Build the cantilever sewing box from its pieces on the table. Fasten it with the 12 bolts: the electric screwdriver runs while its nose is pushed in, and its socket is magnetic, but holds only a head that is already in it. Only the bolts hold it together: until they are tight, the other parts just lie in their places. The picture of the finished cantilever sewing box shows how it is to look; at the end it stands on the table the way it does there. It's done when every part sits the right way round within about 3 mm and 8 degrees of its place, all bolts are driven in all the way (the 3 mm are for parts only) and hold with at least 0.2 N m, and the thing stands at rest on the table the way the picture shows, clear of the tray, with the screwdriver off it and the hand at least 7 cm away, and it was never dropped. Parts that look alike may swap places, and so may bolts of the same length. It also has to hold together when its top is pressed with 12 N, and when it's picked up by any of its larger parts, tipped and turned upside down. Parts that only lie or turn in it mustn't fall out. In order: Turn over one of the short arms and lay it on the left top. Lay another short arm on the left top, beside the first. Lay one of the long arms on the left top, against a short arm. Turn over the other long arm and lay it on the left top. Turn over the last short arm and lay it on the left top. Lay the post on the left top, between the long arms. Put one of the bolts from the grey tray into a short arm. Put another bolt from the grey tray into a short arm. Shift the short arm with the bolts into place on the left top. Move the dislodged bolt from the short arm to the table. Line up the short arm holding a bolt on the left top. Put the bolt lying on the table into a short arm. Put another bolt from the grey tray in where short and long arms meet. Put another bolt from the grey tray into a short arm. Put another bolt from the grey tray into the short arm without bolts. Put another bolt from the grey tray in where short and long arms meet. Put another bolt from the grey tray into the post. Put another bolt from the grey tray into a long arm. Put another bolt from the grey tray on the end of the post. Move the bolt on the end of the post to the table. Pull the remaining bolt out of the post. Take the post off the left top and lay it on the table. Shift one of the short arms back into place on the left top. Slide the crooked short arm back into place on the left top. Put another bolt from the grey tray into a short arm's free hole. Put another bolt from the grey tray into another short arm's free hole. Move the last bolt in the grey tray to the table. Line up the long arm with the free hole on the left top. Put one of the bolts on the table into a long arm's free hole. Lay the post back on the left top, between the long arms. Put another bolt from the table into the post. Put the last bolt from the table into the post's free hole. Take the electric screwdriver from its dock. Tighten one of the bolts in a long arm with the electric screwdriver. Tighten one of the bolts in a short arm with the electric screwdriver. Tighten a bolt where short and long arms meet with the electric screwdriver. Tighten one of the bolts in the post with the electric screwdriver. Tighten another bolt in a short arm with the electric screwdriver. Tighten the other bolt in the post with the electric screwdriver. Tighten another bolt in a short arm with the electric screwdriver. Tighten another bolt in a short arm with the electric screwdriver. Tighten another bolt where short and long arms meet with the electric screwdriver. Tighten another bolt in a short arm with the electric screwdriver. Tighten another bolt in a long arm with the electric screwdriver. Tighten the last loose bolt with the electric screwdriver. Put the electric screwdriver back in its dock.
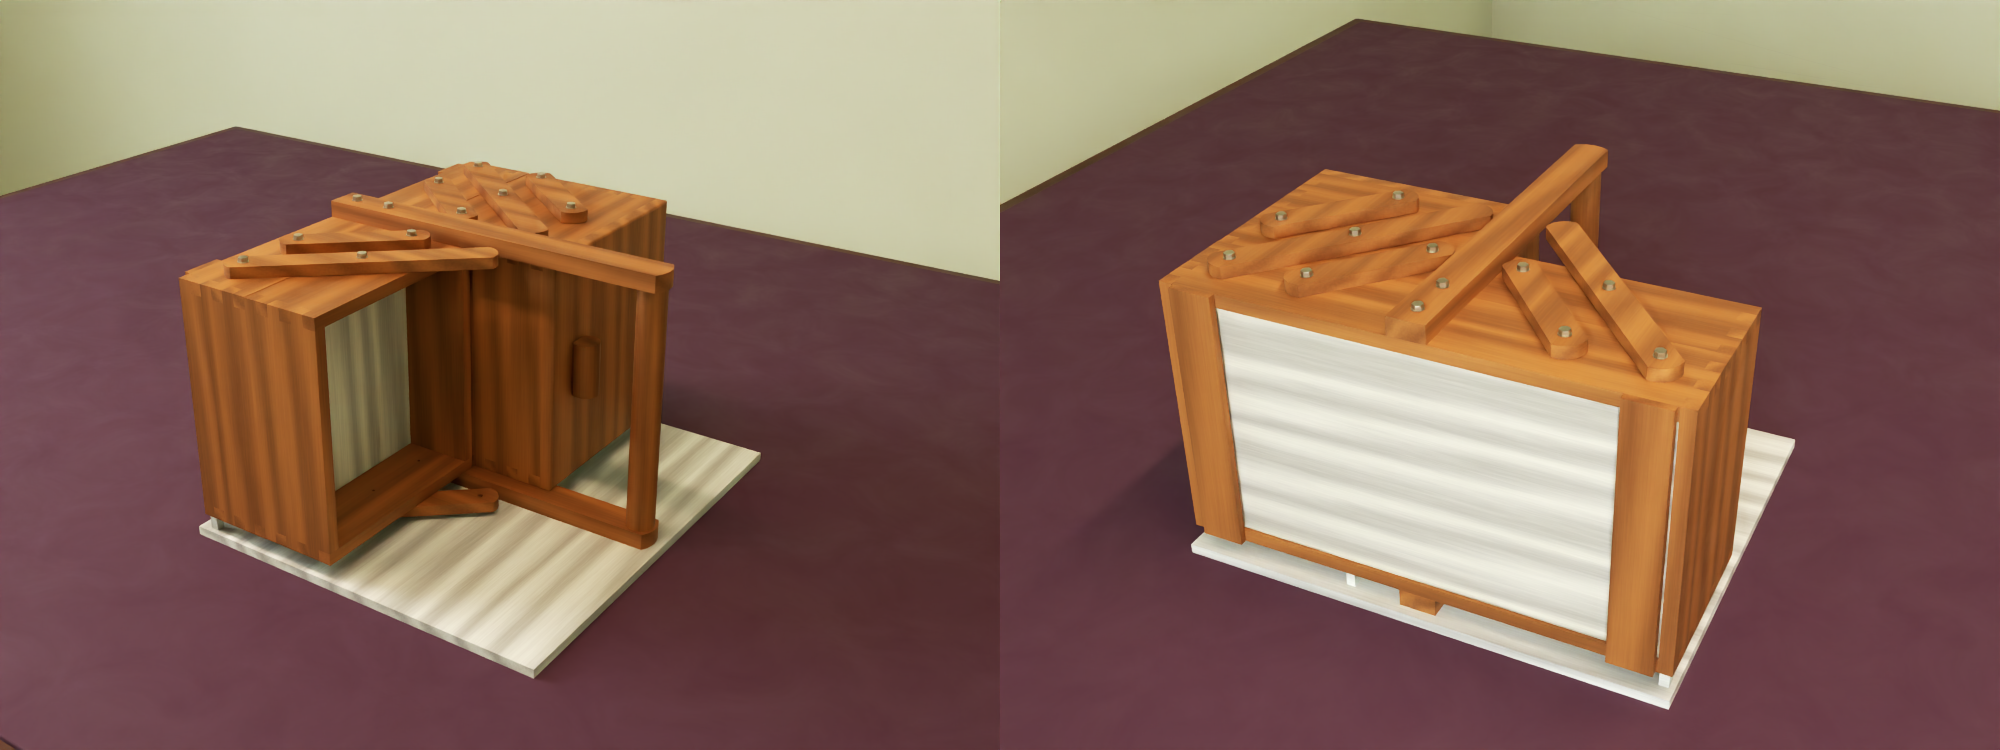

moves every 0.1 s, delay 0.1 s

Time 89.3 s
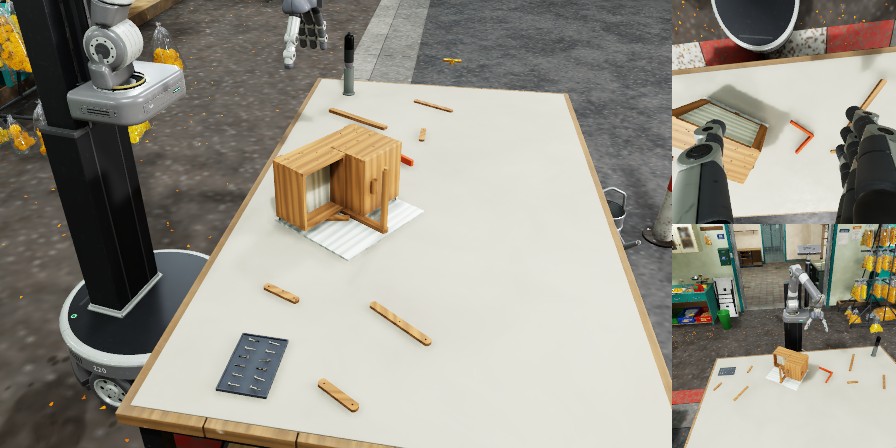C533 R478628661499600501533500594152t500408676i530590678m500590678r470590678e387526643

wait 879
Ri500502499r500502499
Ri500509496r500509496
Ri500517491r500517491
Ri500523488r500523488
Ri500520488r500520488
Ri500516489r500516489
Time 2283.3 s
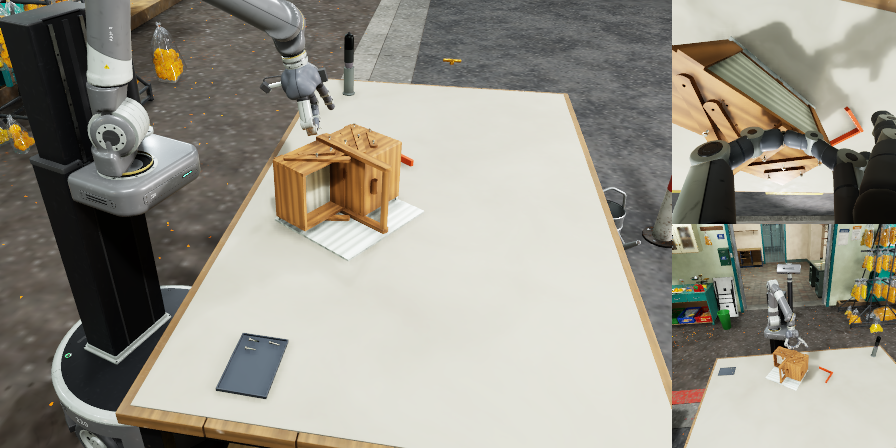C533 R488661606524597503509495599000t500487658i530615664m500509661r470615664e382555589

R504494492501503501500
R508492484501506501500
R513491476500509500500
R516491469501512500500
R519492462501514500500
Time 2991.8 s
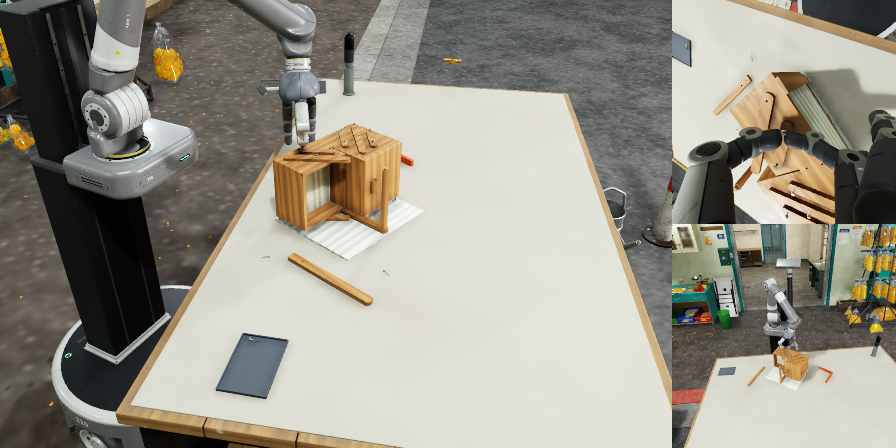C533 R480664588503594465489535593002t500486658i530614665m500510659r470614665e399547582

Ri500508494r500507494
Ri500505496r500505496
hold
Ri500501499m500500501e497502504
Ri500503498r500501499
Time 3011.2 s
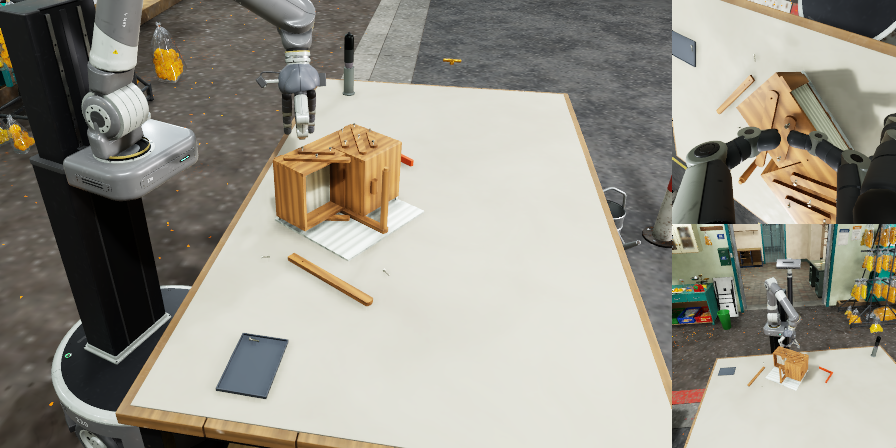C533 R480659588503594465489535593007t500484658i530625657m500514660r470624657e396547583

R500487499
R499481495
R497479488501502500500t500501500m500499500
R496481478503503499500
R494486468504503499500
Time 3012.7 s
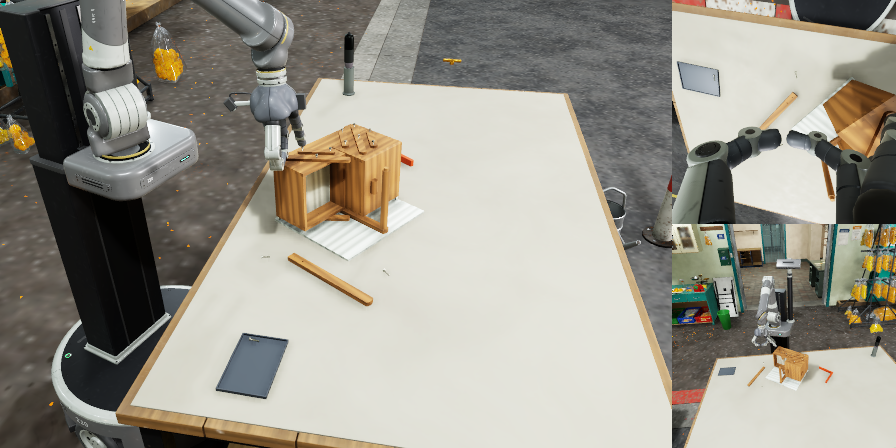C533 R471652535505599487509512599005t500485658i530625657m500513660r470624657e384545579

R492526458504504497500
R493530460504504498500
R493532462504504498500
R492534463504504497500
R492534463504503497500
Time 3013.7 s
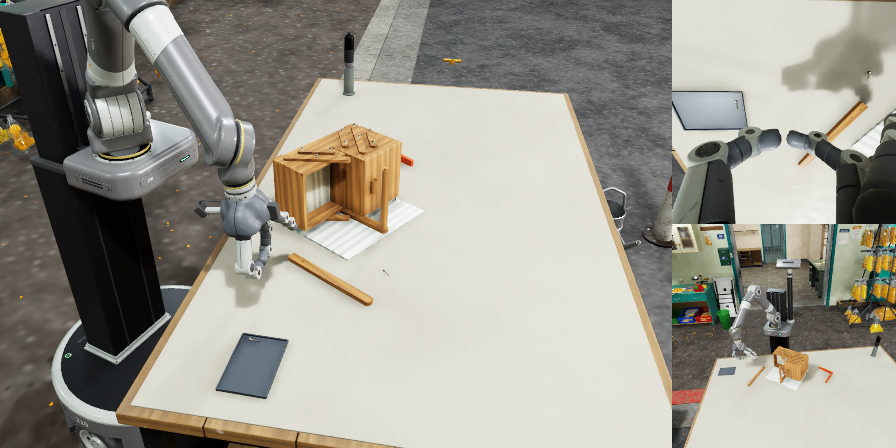C533 R462686490513599504524493597005t500485658i530625657m500513660r470624657e397559543

R493532465503503496500
R495531469503503497500
R496528475502503498500
R497522481501502498500
R498514489
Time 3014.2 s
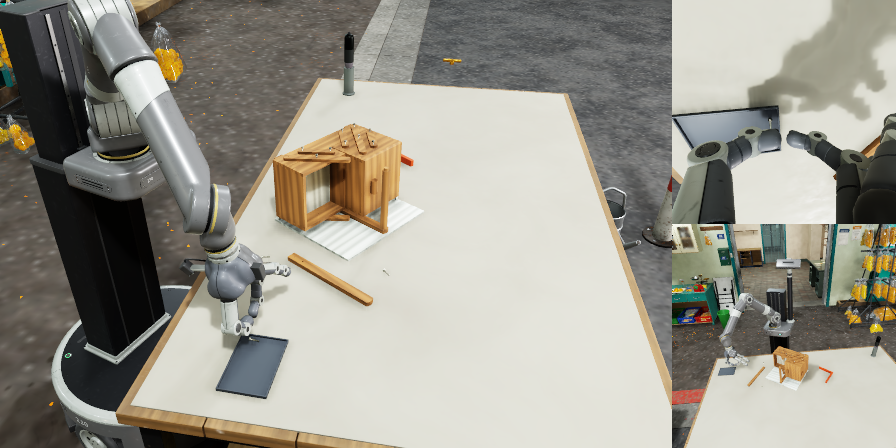C533 R459704472519598510529485595005t500485658i530625657m500513660r470624657e398573523

R499507495
R500503498
hold
hold
hold
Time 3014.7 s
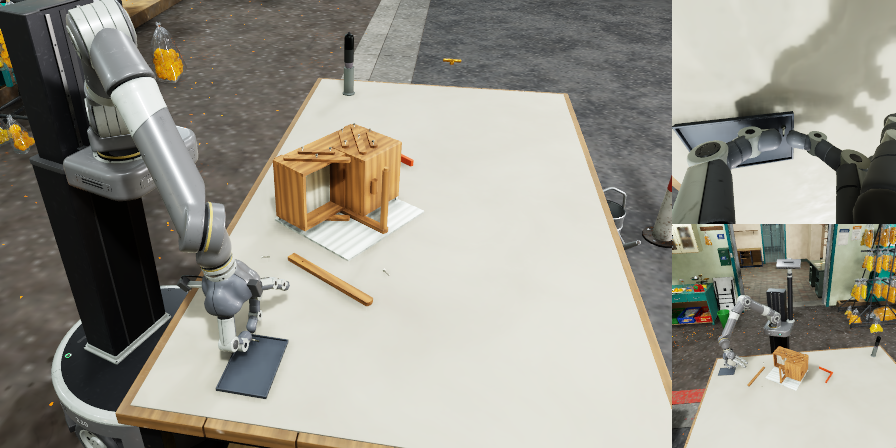C533 R458708468520597510529484594005t500485658i530625657m500513660r470624657e398577520

hold
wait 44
R500501500501501501500
R500503500503502503500
R501505500503503503500
R501505501
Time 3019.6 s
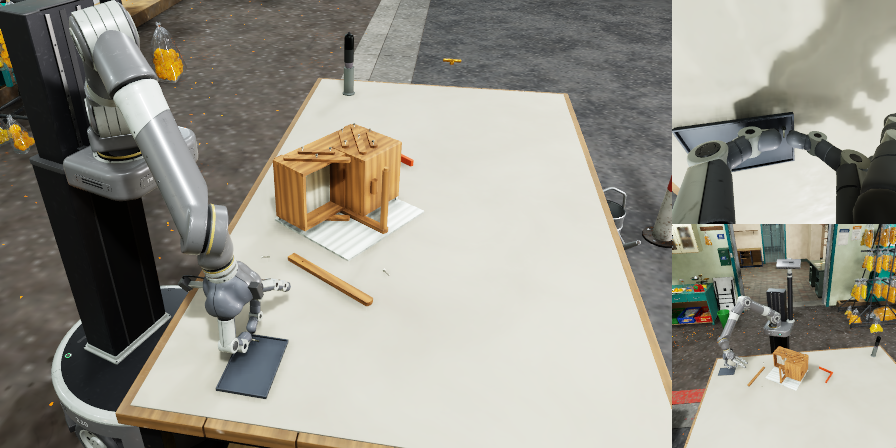C533 R458709468518598512532483593005t500485658i530625657m500513660r470624657e399578519

R500504501
R499503500
R500503500
R500503500
R500503500
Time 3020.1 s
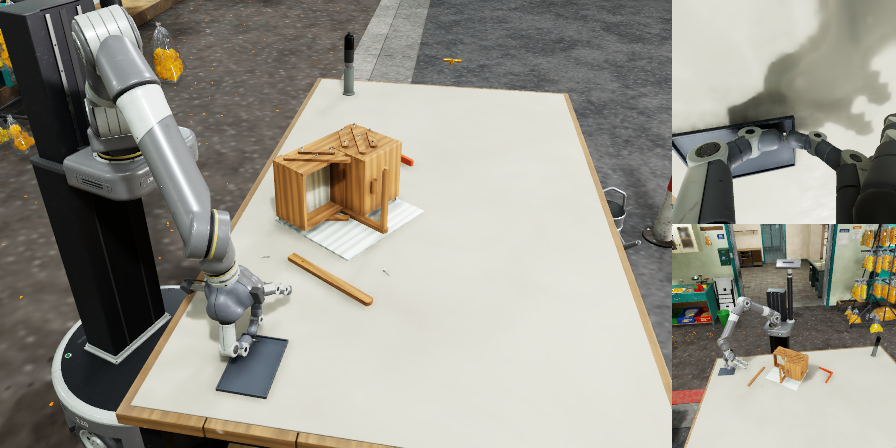C533 R458711469517598513533482593005t500485658i530625657m500513660r470624657e400579518

R500502500
R500503500
R500500500t500499501
hold
hold
Rt500498501
hold
hold
hold
hold
hold
hold
hold
Rt500498501
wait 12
R500501499
R500500498
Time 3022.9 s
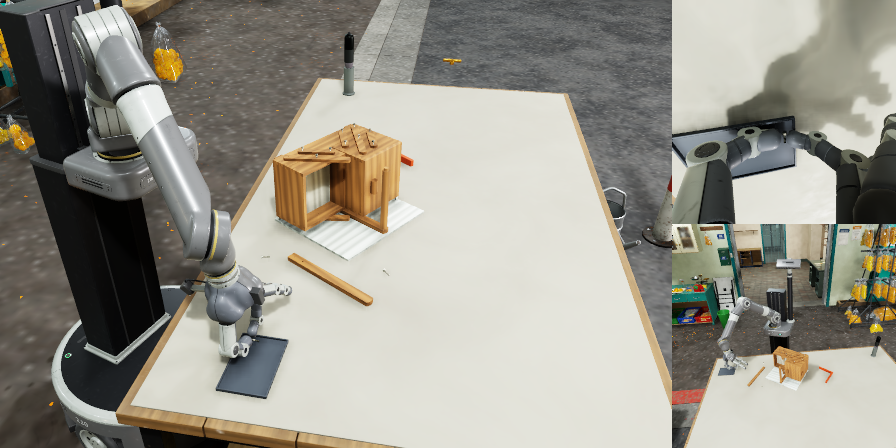C533 R458711469517598512533482593006t500484658i530625657m500513660r470624657e400579518

R499500498
R499501499t500504501m500495500
Rt500505500
R500501500t500505500m500494500
Rt500505500
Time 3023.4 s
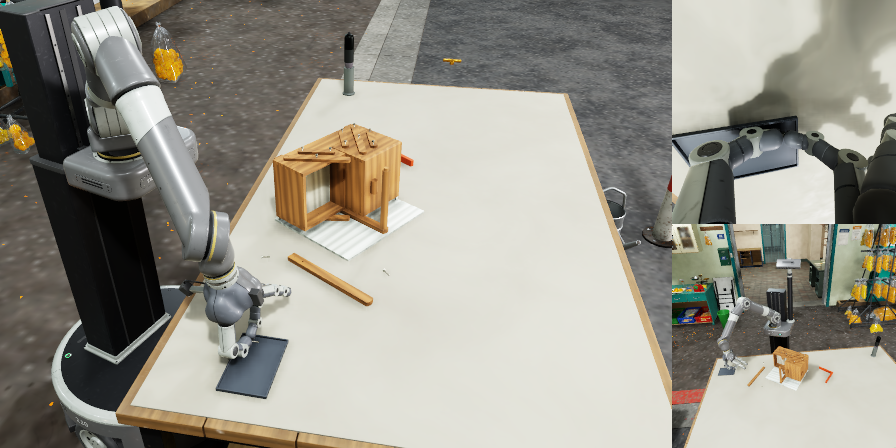C533 R458711468517598512533482593000t500487658i530625657m500510661r470624657e400580518

Rt500500499i500499501m500497498r500499501
Rt500501498i500494505m500495496r500496503
Ri500493506r500494505
R500499500i500493506r500493505
R500496500i500492506r500494505
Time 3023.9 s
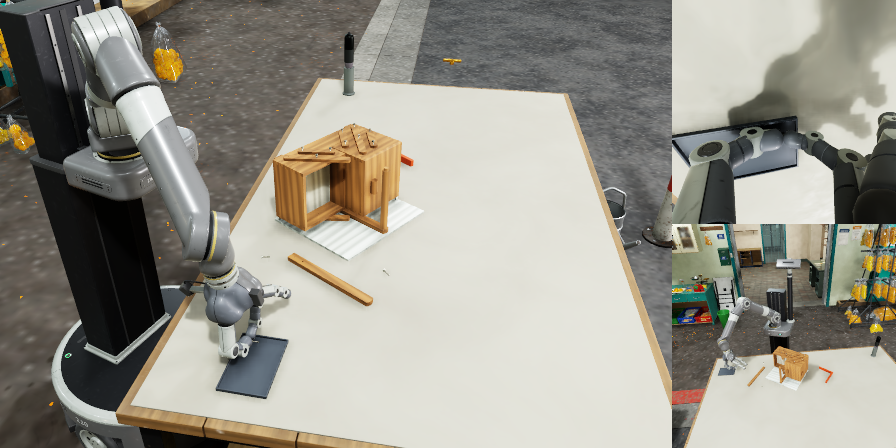C533 R458711468517598512533482593000t500487658i530620661m500509660r470620660e400580518

R500494500i500492506m500496498r500494504
R500492500r500496504
R500489500i500494504r500495504
R500488500r500495504
R500490500r500492505
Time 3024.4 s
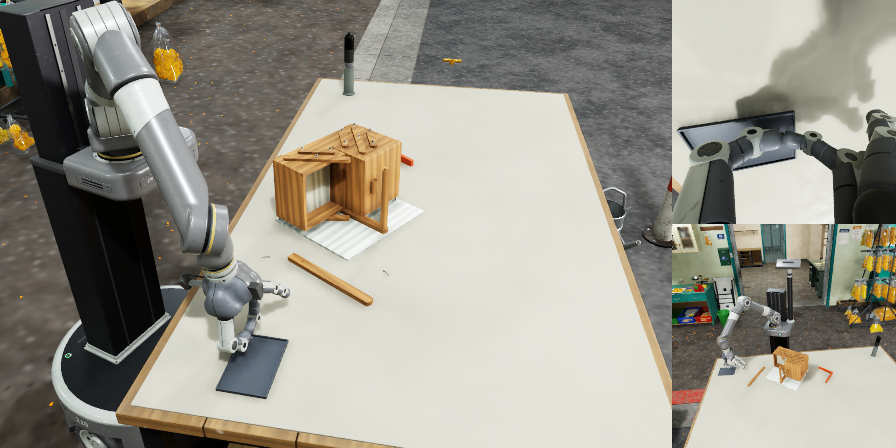C533 R458707468517598512533482593000t500487658i530610668m500508659r470613666e399578519

R500492500i500497502r500493504
hold
hold
R501500500
hold
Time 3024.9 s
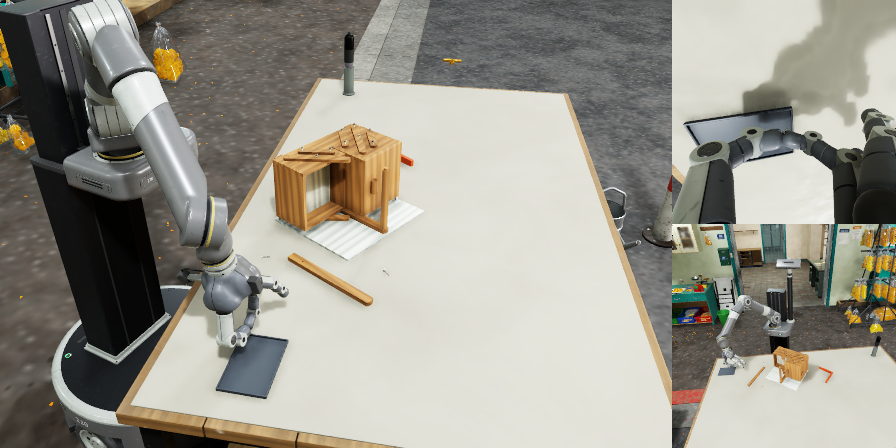C533 R458704468517598512533482593000t500487658i530606671m500508659r470605670e398576521

Re485503491
hold
hold
hold
hold
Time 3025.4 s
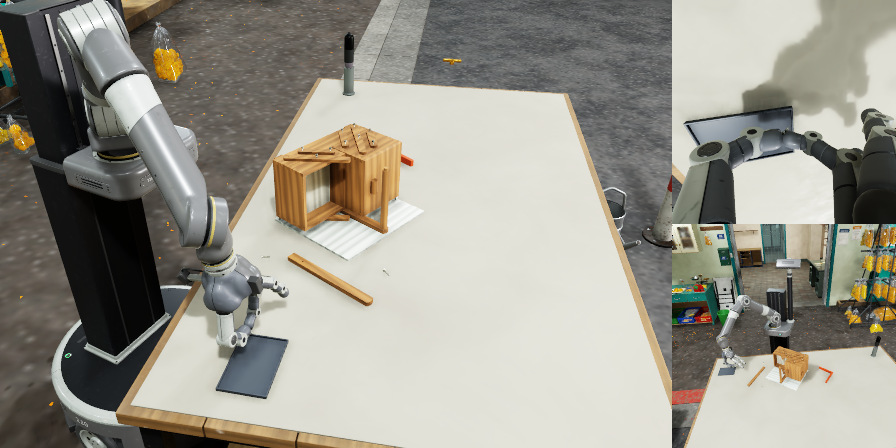C533 R458704468517598512533482593000t500487658i530606671m500508659r470605670e395577518

hold
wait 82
Ri500501499r500501500
R500498501m500498499r500502499
R500496503i500503498r500503498
R500491507499499501500i500503498r500503498
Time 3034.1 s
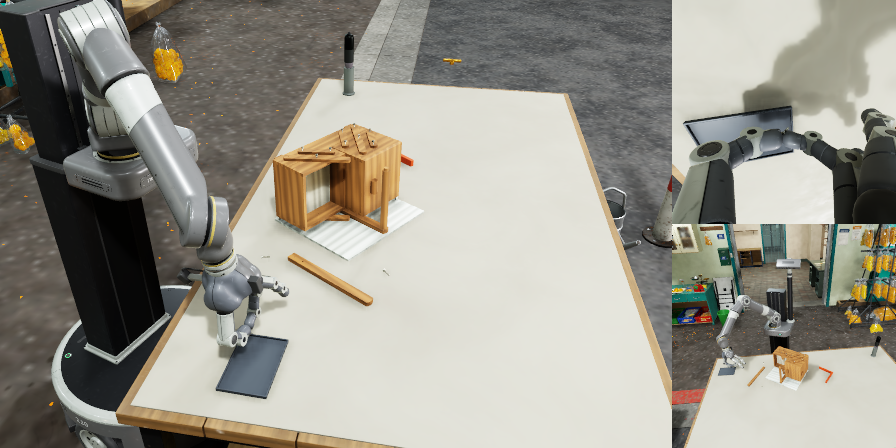C533 R458704468517598513533482593000t500487658i530607670m500508659r470606670e395577519

R502485514498498501500i500503498r500504498
R504479522497498502500i500503498
R504474530496497503500r500502499
R504470535496496503500r500501499
R503469536496496503500i500502499
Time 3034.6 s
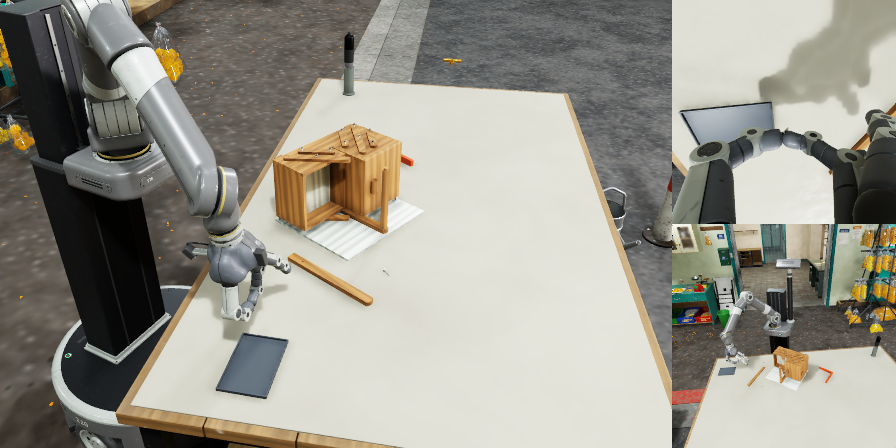C533 R459695478514599508530488595000t500487658i530611668m500508659r470611668e395567529

R503468536495496503500r500501499
R505467537495496503500
R506467537496496503500
R505468536496496503500
R505469537496496503500i500500499r500501500
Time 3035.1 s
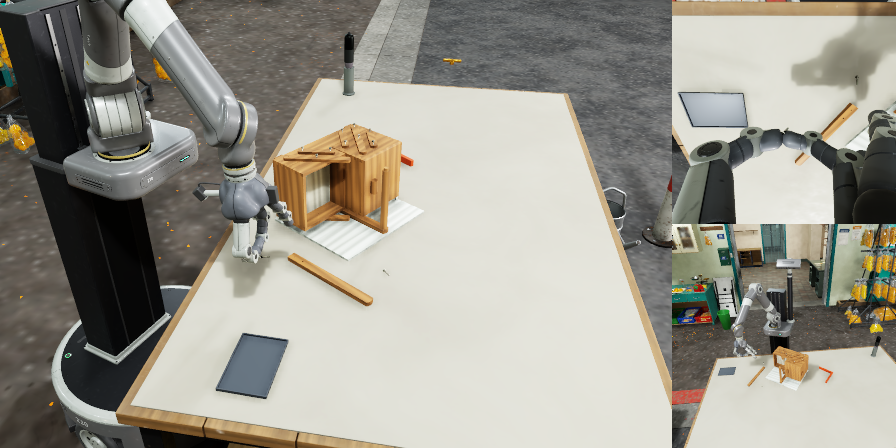C533 R462676498509600499523499597000t500487658i530613667m500508659r470612667e392553551

R506468540495496503500
R505468540495496503500
R504469539495496503500i500501500
R504472540495495502500r500501499
R506477542495495502500
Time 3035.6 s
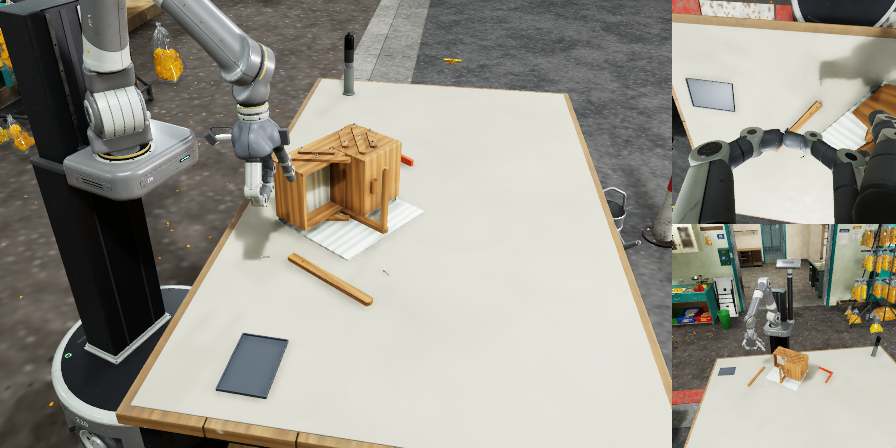C533 R464659519505599489515510598000t500487658i530613666m500508659r470613666e385546572

R507481544494495503500
R507486546494495503500r500499500
R507489548494495502500i500500499
R506491548493494502500
R505493548493494502500
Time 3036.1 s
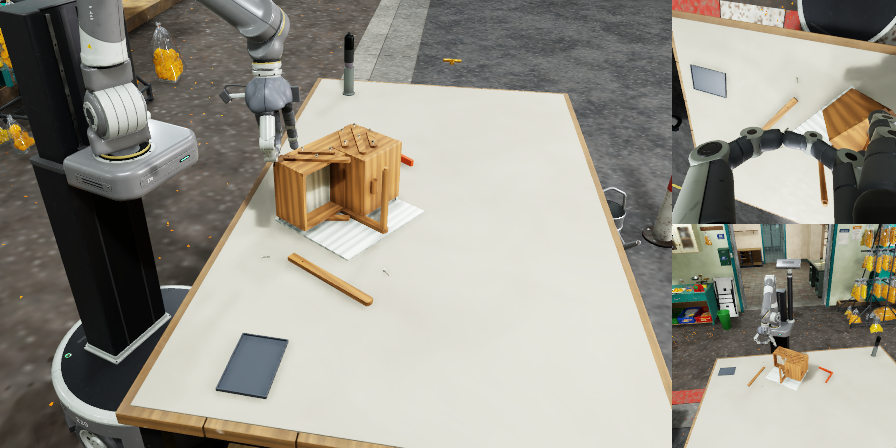C533 R468649544503597478505522597000t500487658i530613667m500508659r470613666e378544586

R505494549493495502500
R505496547493495502500
R505500543494495501500i500500501
R504506536495495501500
R504514527496496501500
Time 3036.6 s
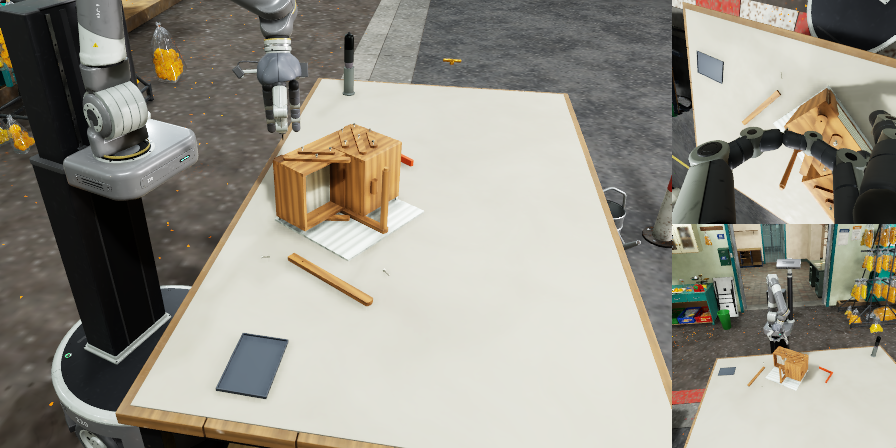C533 R471646570503593464494536593000t500487658i530613665m500508659r470613666e377544590

R503520518498498501500
R502524509499499500500
R500522504500499500500i500501499
R499516502
R500510500
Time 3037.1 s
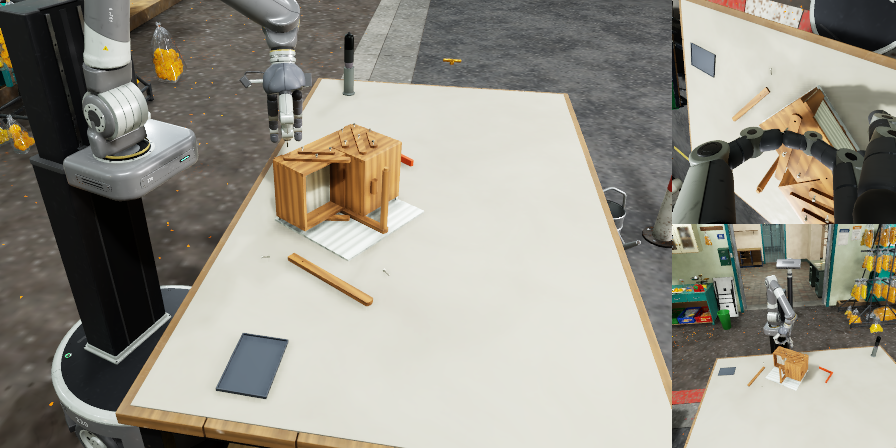C533 R472657579503591460489540591000t500487658i530613666m500508659r470613666e386545586

R500506499i500499500
hold
hold
hold
hold
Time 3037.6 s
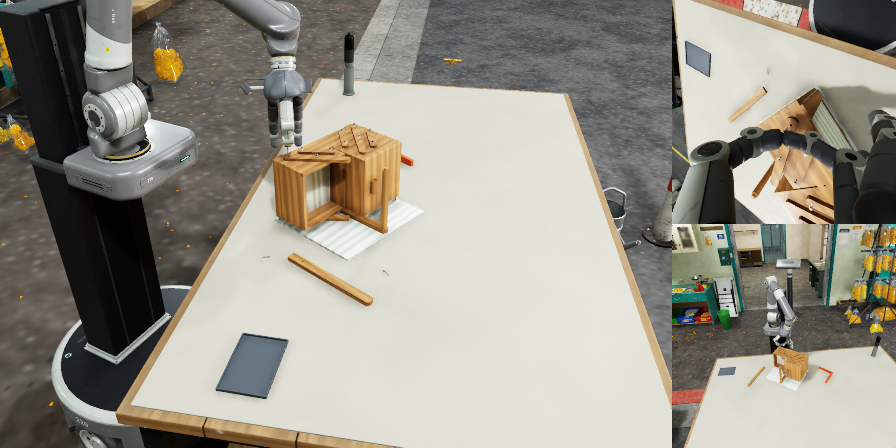C533 R472660579504592460489540591000t500487658i530612666m500508659r470613666e388545585

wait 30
Rt500501500
hold
hold
hold
hold
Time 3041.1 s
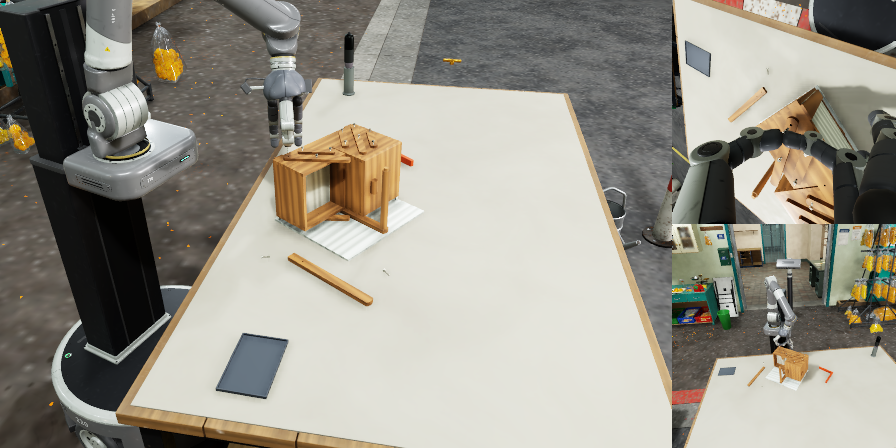C533 R472660579504592460489540591000t500487658i530612666m500508659r470613666e388545585

hold
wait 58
R499503501
R499506501
hold
R500501500
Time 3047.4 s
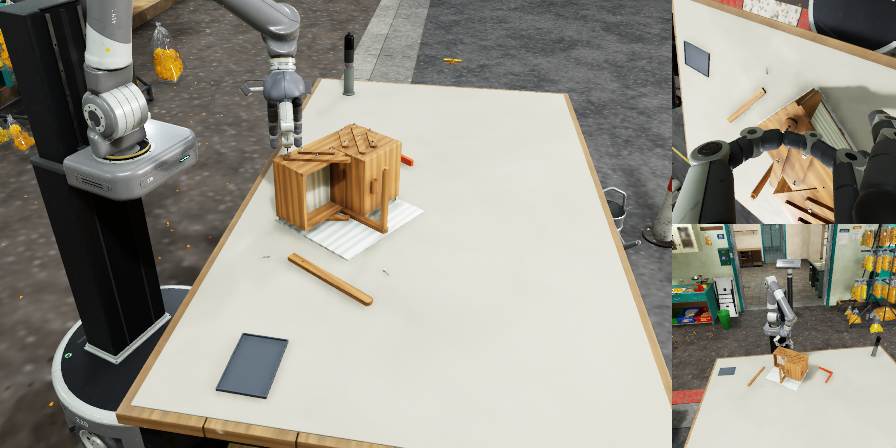C533 R472661579504592460489540591000t500487658i530612666m500508659r470613666e389545585

hold
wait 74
R500501500
R499502499
hold
R500500499
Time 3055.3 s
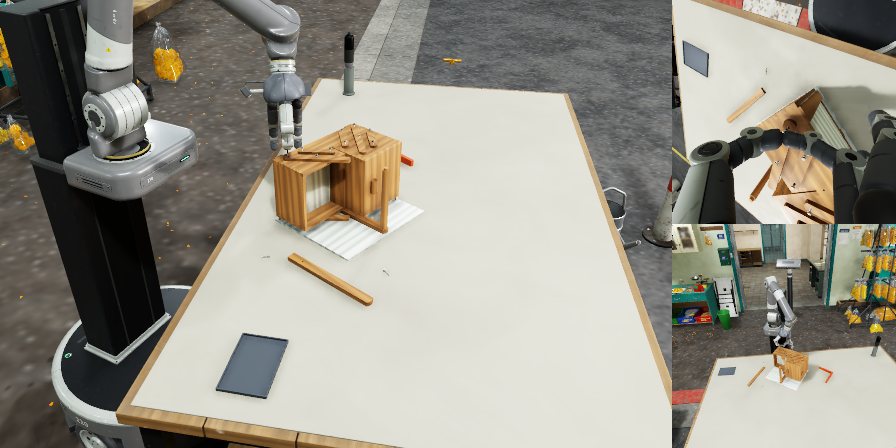C533 R472662579504592460489540591000t500487658i530612666m500508659r470613666e389545584

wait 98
R500501500
R500502500
R500502500
hold
hold
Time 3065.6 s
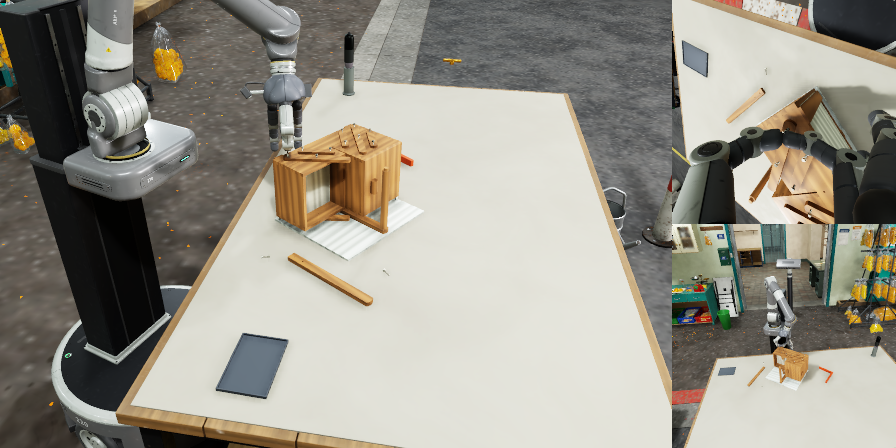C533 R472663579504592460489540591000t500487658i530612666m500508659r470613666e389545584

hold
Rt500502499
hold
hold
hold
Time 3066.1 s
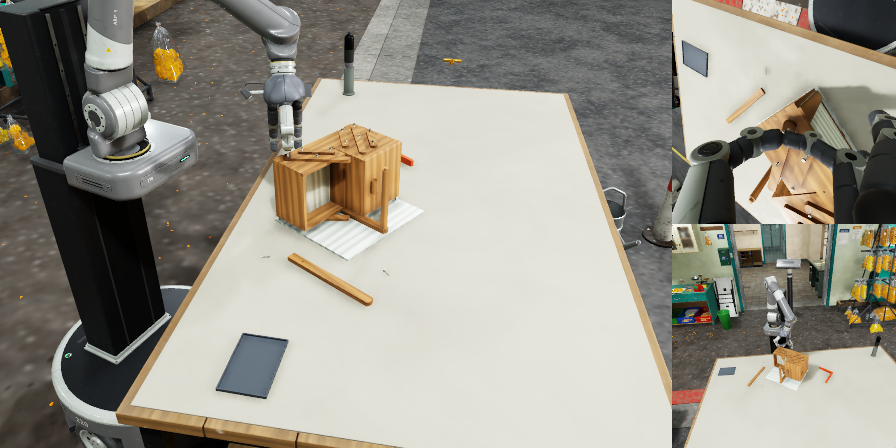C533 R472663579504592460489540591000t500487658i530612666m500508659r470613666e389545584

hold
hold
hold
hold
hold
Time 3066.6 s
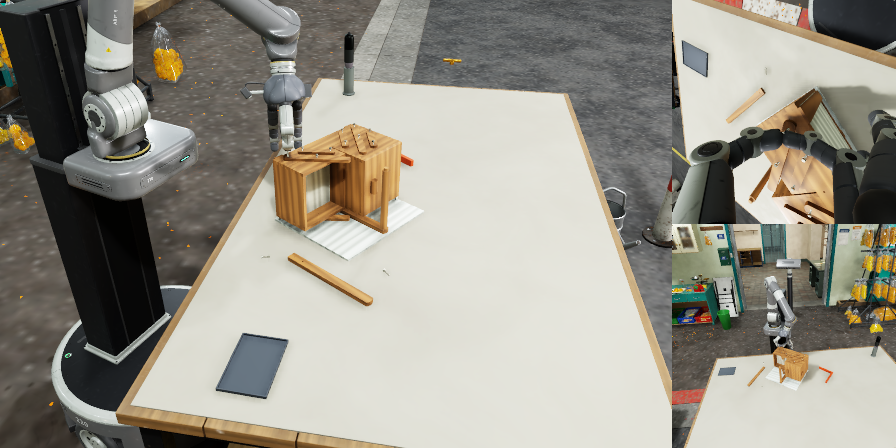C533 R472663579504592460489540591000t500487658i530612666m500508659r470613666e389545584

hold
hold
hold
hold
hold
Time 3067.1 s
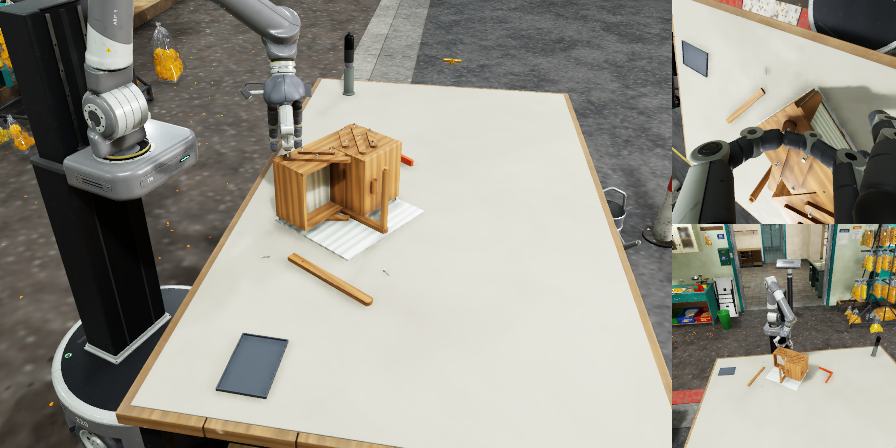C533 R472663579504592460489540591000t500487658i530612666m500508659r470613666e389545584

hold
hold
hold
hold
hold
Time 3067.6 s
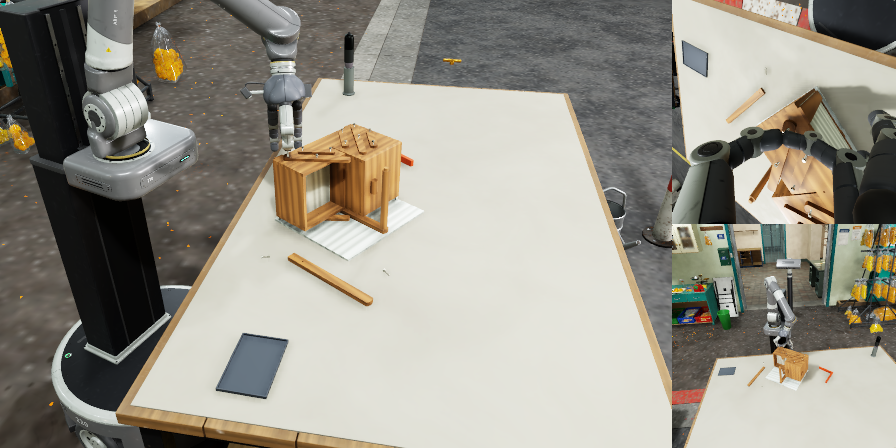C533 R472663579504592460489540591000t500487658i530612666m500508659r470613666e389545584

hold
hold
hold
hold
hold
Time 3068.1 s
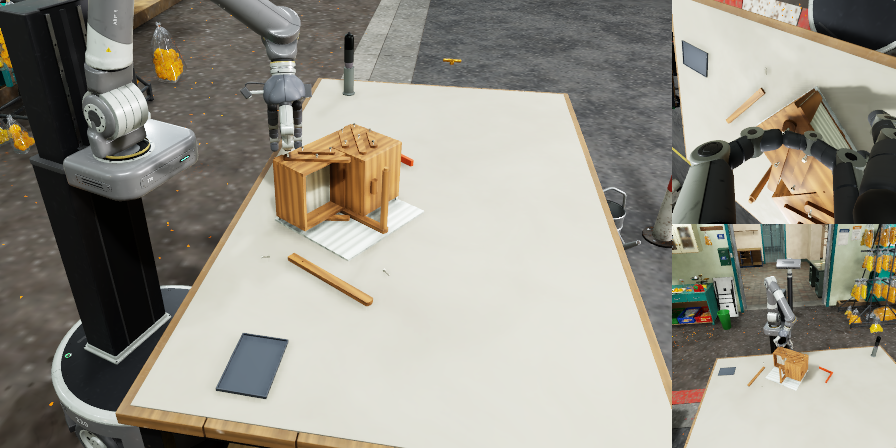C533 R472663579504592460489540591000t500487658i530612666m500508659r470613666e389545584

hold
hold
hold
hold
hold
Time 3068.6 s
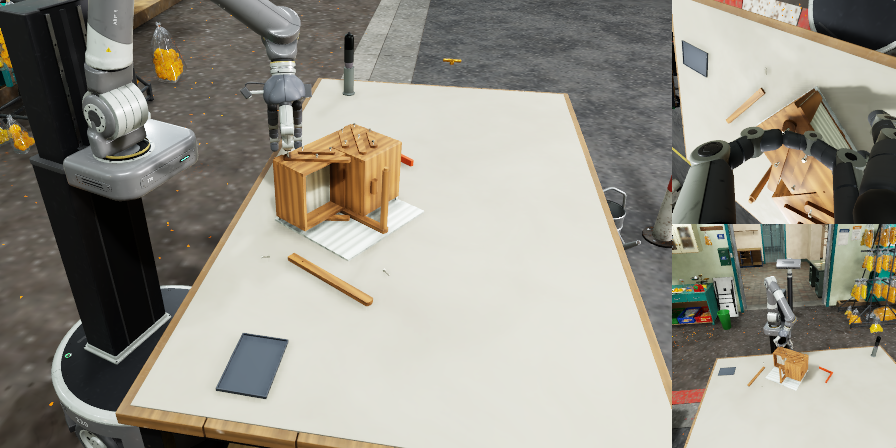C533 R472663579504592460489540591000t500487658i530612666m500508659r470613666e389545584

hold
hold
hold
hold
hold
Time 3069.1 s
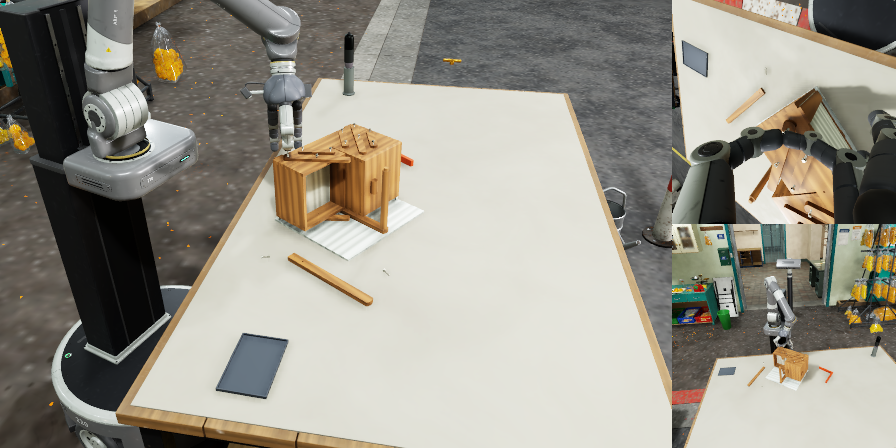C533 R472663579504592460489540591000t500487658i530612666m500508659r470613666e389545584

hold
hold
hold
hold
R500501500e497503501
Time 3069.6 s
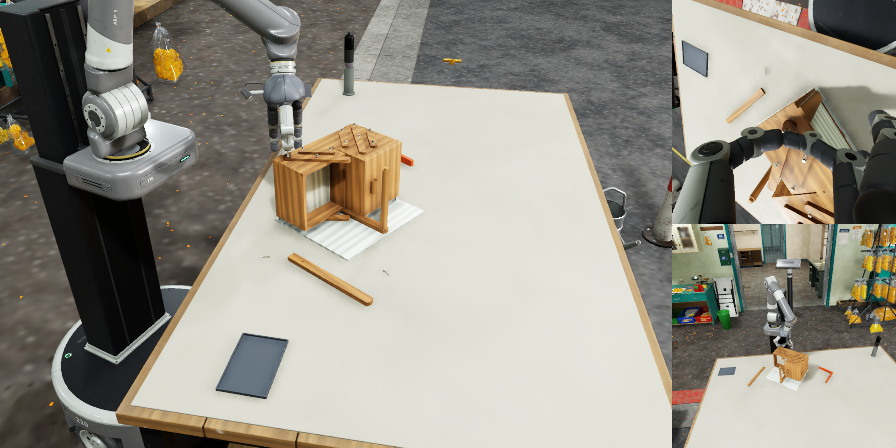C533 R472663579504592460489540591000t500488658i530612666m500507659r470613666e389545584

hold
hold
hold
hold
hold
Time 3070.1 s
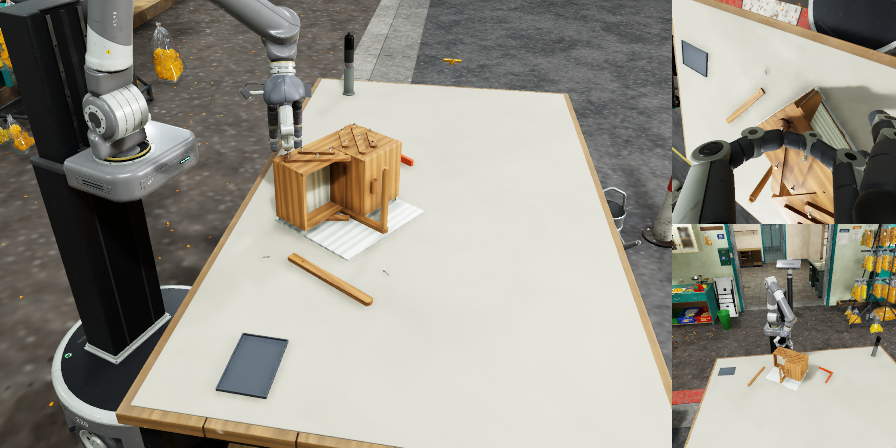C533 R472663579504592460489540591000t500488657i530612666m500507659r470613666e389546584

hold
hold
Rm500499500
hold
hold
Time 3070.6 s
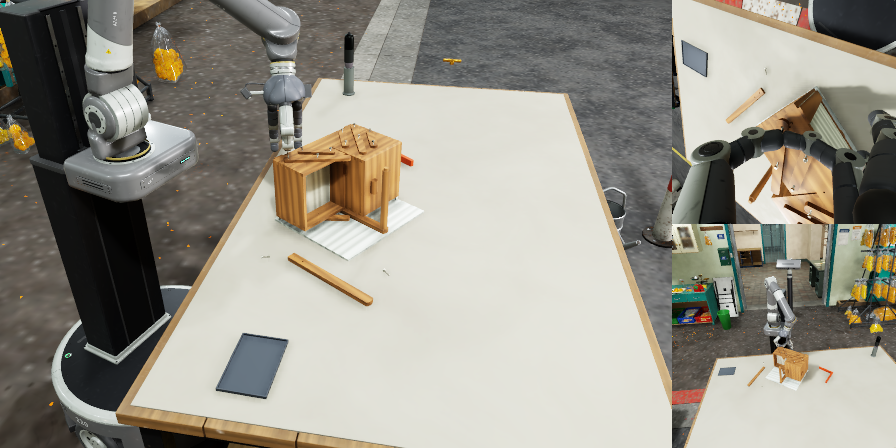C533 R472663579504592460489540591000t500488657i530612666m500507659r470613666e389546584

hold
hold
hold
hold
hold
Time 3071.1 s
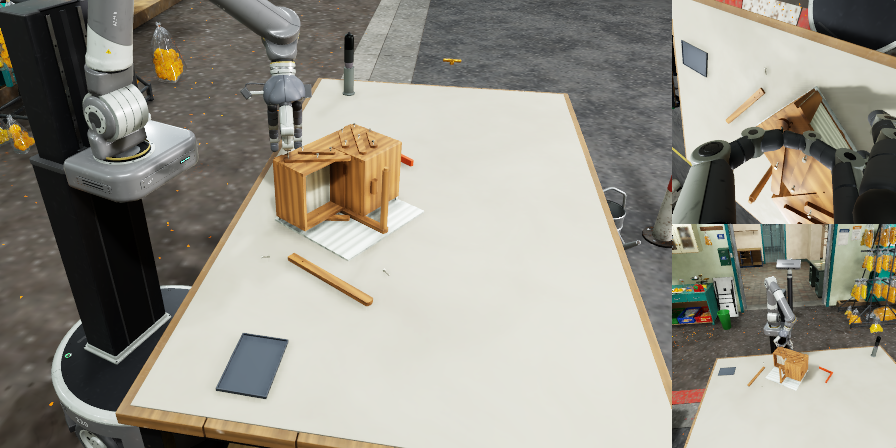C533 R472663579504592460489540591000t500488657i530612666m500507659r470613666e389546584

hold
hold
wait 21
R500499500
R500496500e499496500
R500495500
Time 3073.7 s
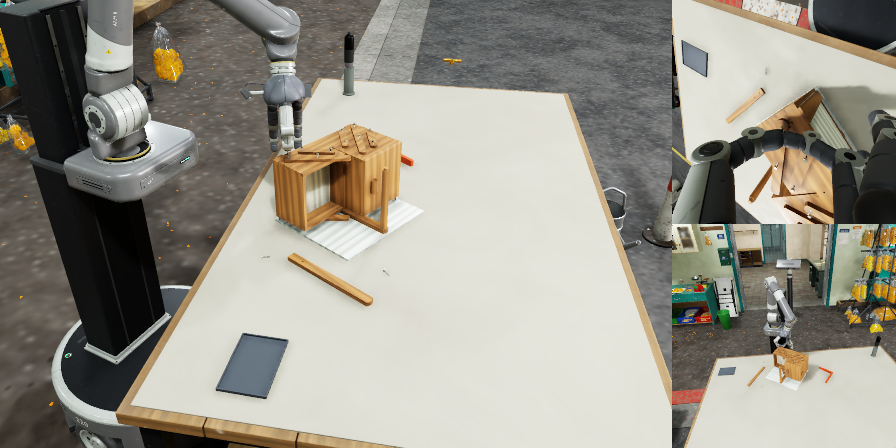C533 R472663579504592460489540591000t500488657i530612666m500507659r470613666e389546584

hold
hold
hold
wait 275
R500498500
R499494500
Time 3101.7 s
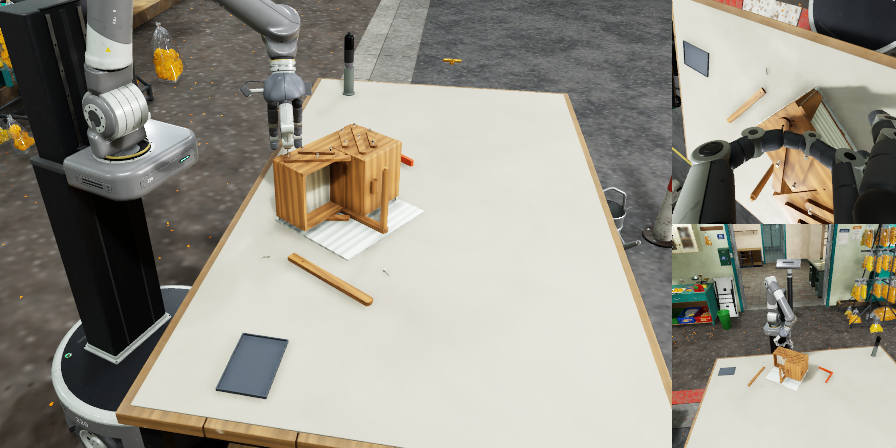C533 R472662579504592460489540591000t500488657i530612666m500507659r470613666e389545584

R499490500
R500483498
R500476496
R498474492502500500500
R498477486503500500500
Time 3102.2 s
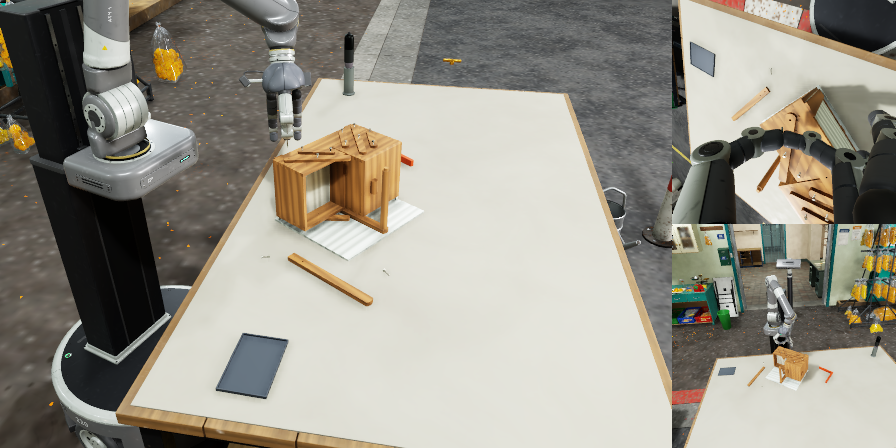C533 R472654578504592460489540591000t500488657i530612666m500507659r470613666e383544587

R498485477504500501500
R497494470505500501500
R495500466506500501500
R494503464507500501500
R493505463507500501500
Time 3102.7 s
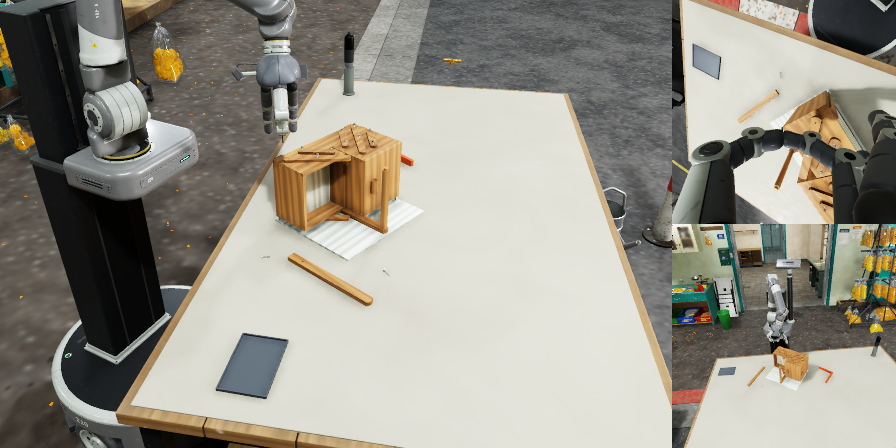C533 R470647565503595469488531594000t500488657i530612666m500507659r470613666e376544590

R493506463507499501500
R493507464507499500500m500499500
R493508463507500500500
R494509464506500501500
R494511465506500501500t500501500
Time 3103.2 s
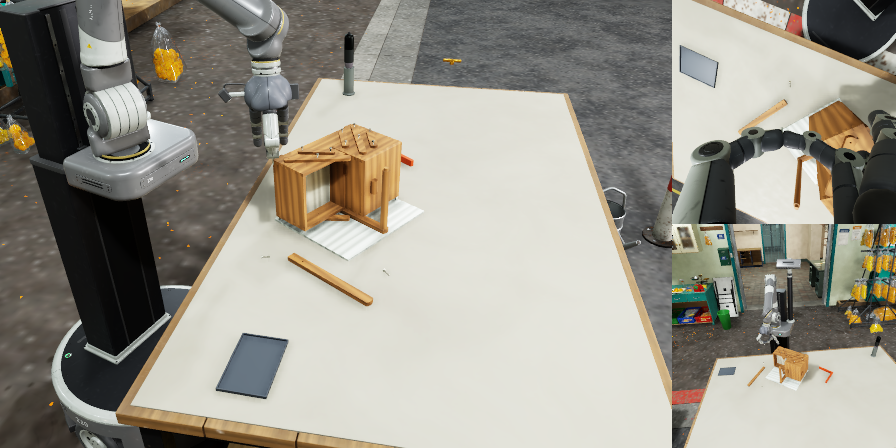C533 R466651545502599483487517598000t500488657i530612666m500506659r470613666e378544586

R495516469506500501500
R496521473505500500500
R497527478504500500500m500499499
R498531481503499501500
R498533481503500500500
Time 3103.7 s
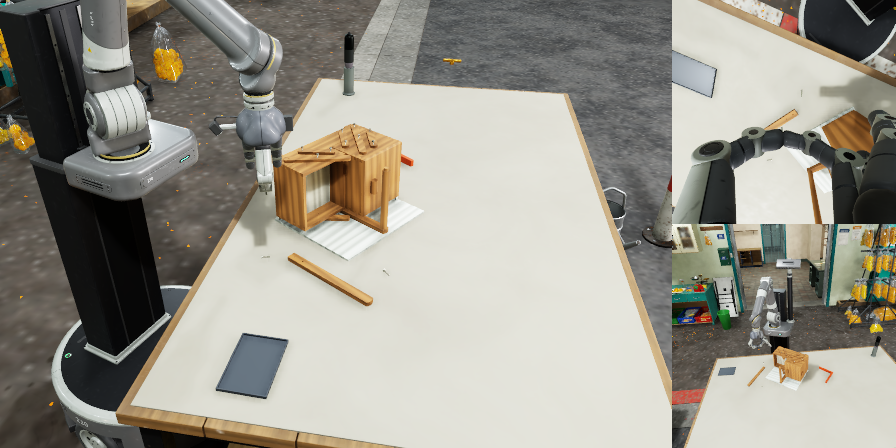C533 R463661529500600494486506599000t500489657i530612666m500506659r470613666e386546574

R498534481503500500500
R496533482503500500500e514509470
R496532483503500500500
R497531483503500500500
R498531483503499500500
